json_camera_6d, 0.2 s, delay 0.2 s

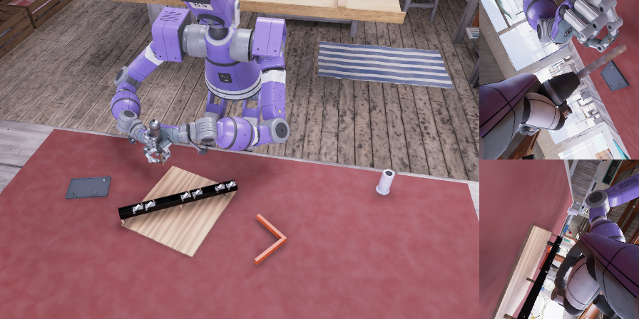R -293 13 1423, 19 85 -50, 98 -14 13, 0, tips 18 39 106, 19 51 108, 7 45 64, -10 42 57. L -319 -32 1279, -76 57 -32, 64 54 -55, 0, tips 36 -65 102, 20 -36 70, 5 -35 69, -9 -32 65. Base. Camera 1082, -1 -72 -70
{"right": {"position": [-0.293, 0.013, 1.423], "rotation": [-0.044, 0.514, 0.857, 0.982, -0.137, 0.132], "gripper": 0.000, "thumb": [0.018, 0.039, 0.106], "index": [0.019, 0.051, 0.108], "middle": [0.007, 0.045, 0.064], "ring": [-0.010, 0.042, 0.057]}, "left": {"position": [-0.319, -0.032, 1.279], "rotation": [0.142, 0.616, 0.774, 0.637, 0.542, -0.548], "gripper": 0.000, "thumb": [0.036, -0.065, 0.102], "index": [0.020, -0.036, 0.070], "middle": [0.005, -0.035, 0.069], "ring": [-0.009, -0.032, 0.065]}, "base": [0.000, 0.000, 0.000]}

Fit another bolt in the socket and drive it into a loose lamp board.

{"right": {"position": [-0.293, 0.012, 1.423], "rotation": [-0.044, 0.514, 0.857, 0.982, -0.137, 0.133], "gripper": 0.000, "thumb": [0.018, 0.042, 0.105], "index": [0.020, 0.048, 0.105], "middle": [0.007, 0.045, 0.064], "ring": [-0.010, 0.042, 0.058]}, "left": {"position": [-0.340, -0.066, 1.290], "rotation": [0.180, 0.675, 0.715, 0.416, 0.607, -0.678], "gripper": 0.000, "thumb": [0.034, -0.071, 0.098], "index": [0.022, -0.043, 0.055], "middle": [0.006, -0.044, 0.059], "ring": [-0.010, -0.043, 0.052]}, "base": [0.000, 0.000, 0.000]}
